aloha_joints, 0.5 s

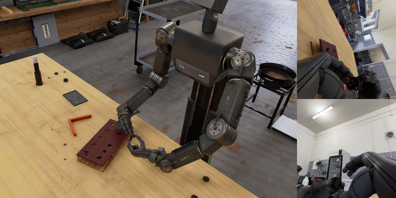R joints -11 10 -3 88 128 -51 -84, 431 -89 905, 34 89 -31, 63 2 77, 42, tips 13 12 105, 20 66 106, 5 67 105, -8 34 55, -18 32 50. L joints 51 20 -116 63 52 52 126, 442 -60 891, -29 -90 33, -86 39 33, 20, tips 13 -17 105, 20 -52 106, 6 -48 106, -8 -35 51, -18 -34 45. Torso joints 816. Base. Camera 1133 597 1787, -63 -53 -57, -68 73 8
[0.895, 0.344, -2.019, 1.095, 0.908, 0.912, 2.205, 0.25, 0.013, -0.017, 0.105, 0.020, -0.052, 0.106, 0.006, -0.048, 0.106, -0.008, -0.035, 0.051, -0.018, -0.034, 0.045, -0.198, 0.177, -0.057, 1.544, 2.238, -0.895, -1.474, 0.52, 0.013, 0.012, 0.105, 0.020, 0.066, 0.106, 0.005, 0.067, 0.105, -0.008, 0.034, 0.055, -0.018, 0.032, 0.050, 0.816, 0.000, 0.000, 0.000]

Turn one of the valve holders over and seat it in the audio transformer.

[0.895, 0.344, -2.019, 1.095, 0.908, 0.912, 2.205, 0.06, 0.014, -0.024, 0.104, 0.019, -0.047, 0.105, 0.006, -0.046, 0.104, -0.008, -0.035, 0.051, -0.017, -0.034, 0.045, -0.177, 0.141, -0.073, 1.518, 2.228, -0.891, -1.491, 0.52, 0.013, 0.012, 0.105, 0.020, 0.067, 0.106, 0.005, 0.067, 0.105, -0.008, 0.034, 0.055, -0.018, 0.032, 0.050, 0.816, 0.000, 0.000, 0.000]
